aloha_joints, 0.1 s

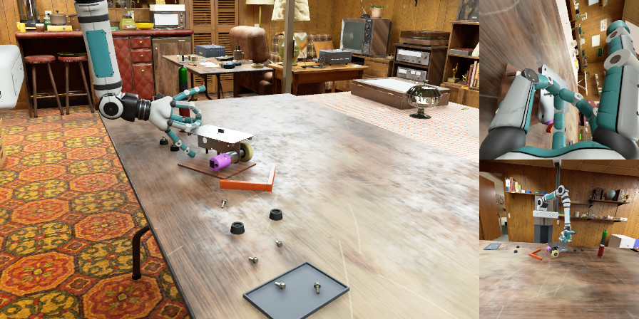R joints -47 65 105 -119 71 -119, 603 275 121, 95 -20 -24, -11 -93 34, 5, tips 0 -11 133, 100 -32 139, 5 6 132, -7 10 133, -100 -33 139. Torso joints 755. Base. Camera 230 -858 437, 38 86 -35, 92 -40 0
[-0.817, 1.139, 1.836, -2.080, 1.243, -2.077, 0.03, 0.000, -0.011, 0.133, 0.100, -0.032, 0.139, 0.005, 0.006, 0.132, -0.007, 0.010, 0.133, -0.100, -0.033, 0.139, 0.755, 0.000, 0.000, 0.000]

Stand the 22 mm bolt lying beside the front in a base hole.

[-0.817, 1.139, 1.836, -2.080, 1.243, -2.077, 0.04, 0.000, -0.012, 0.132, 0.100, -0.033, 0.139, 0.006, 0.007, 0.132, -0.007, 0.010, 0.133, -0.100, -0.032, 0.139, 0.755, 0.000, 0.000, 0.000]
